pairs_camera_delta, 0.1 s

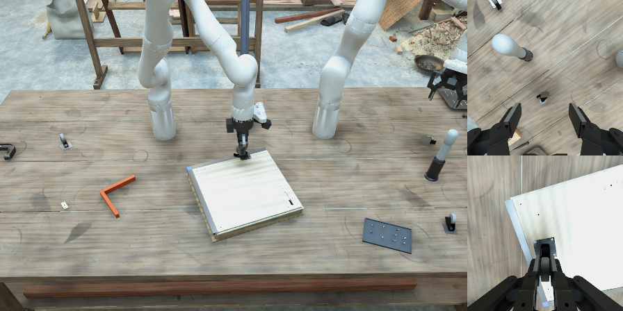R 29 -30 1377, 0 72 69, 9 69 -72, 14. L 728 -194 1357, -6 76 65, -82 -41 40, 72. Camera 1812, 0 -73 -69

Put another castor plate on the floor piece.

R: position x=+44 y=-14 z=+23 rotation rx=-0.3 ry=-2.3 rz=-2.2 grip=-14 | L: position x=+27 y=-7 z=+37 rotation rx=+0.5 ry=-7.2 rz=-6.3
